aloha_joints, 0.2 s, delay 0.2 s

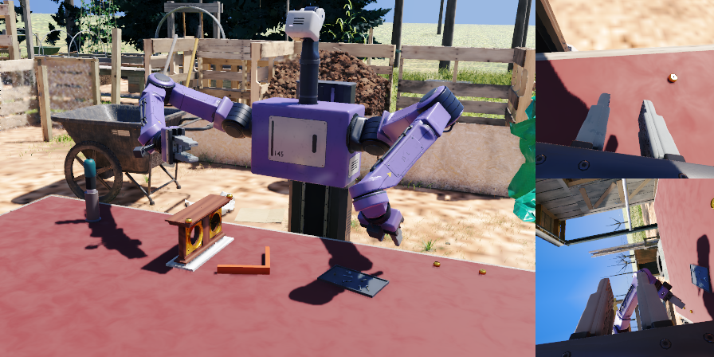R joints 140 62 31 116 60 -36 149, 535 -122 281, 42 91 0, 0 0 -100, 30. L joints 132 45 22 95 -6 -125 55, 378 374 89, -69 12 -71, 18 98 -1, 36. Torso joints 629. Base. Camera 1642 650 593, -86 -43 -27, -45 89 2
[2.309, 0.780, 0.390, 1.665, -0.099, -2.182, 0.960, 0.38, 2.452, 1.076, 0.546, 2.026, 1.055, -0.632, 2.603, 0.31, 0.629, 0.000, 0.000, 0.000]

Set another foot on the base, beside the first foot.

[2.441, 1.038, 0.296, 1.855, -0.457, -2.282, 0.803, 0.38, 2.448, 1.079, 0.549, 2.028, 1.059, -0.629, 2.594, 0.31, 0.630, 0.000, 0.000, 0.000]
